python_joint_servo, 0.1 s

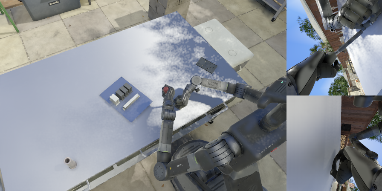R joints 49 15 -60 73 105 -65 -145, 449 98 6, 33 75 -57, -92 40 0, 0, tips 18 40 106, 19 52 108, 7 45 63, -10 43 56, -22 42 51. L joints 16 38 -23 120 31 -28 -61, 536 162 158, 95 7 -29, -13 97 -19, 0, tips 35 -62 104, 20 -35 71, 5 -34 71, -9 -30 68, -21 -28 66. Torso joints 256. Base. Camera 28 654 1244, 41 -28 -87, -50 -86 4
right.servo_j([0.850, 0.262, -1.046, 1.266, 1.831, -1.143, -2.535])
right.gripper.move(0.000)
right.move_thumb(0.018, 0.040, 0.106)
right.move_index(0.019, 0.052, 0.108)
right.move_middle(0.007, 0.045, 0.063)
right.move_ring(-0.010, 0.043, 0.056)
right.move_little(-0.022, 0.042, 0.051)
left.servo_j([0.274, 0.656, -0.395, 2.091, 0.541, -0.482, -1.060])
left.gripper.move(0.000)
left.move_thumb(0.035, -0.062, 0.104)
left.move_index(0.020, -0.035, 0.071)
left.move_middle(0.005, -0.034, 0.071)
left.move_ring(-0.009, -0.030, 0.068)
left.move_little(-0.021, -0.028, 0.066)
torso.move(0.256)
base.move(0.000, 0.000, 0.000)

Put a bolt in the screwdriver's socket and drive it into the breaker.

right.servo_j([0.846, 0.261, -1.046, 1.263, 1.829, -1.141, -2.539])
right.move_thumb(0.018, 0.043, 0.104)
right.move_index(0.020, 0.048, 0.105)
right.move_little(-0.021, 0.041, 0.052)
left.servo_j([0.250, 0.633, -0.404, 2.079, 0.514, -0.466, -1.063])
left.move_thumb(0.034, -0.065, 0.102)
left.move_index(0.020, -0.044, 0.056)
left.move_middle(0.005, -0.045, 0.055)
left.move_ring(-0.010, -0.040, 0.049)
left.move_little(-0.022, -0.040, 0.047)
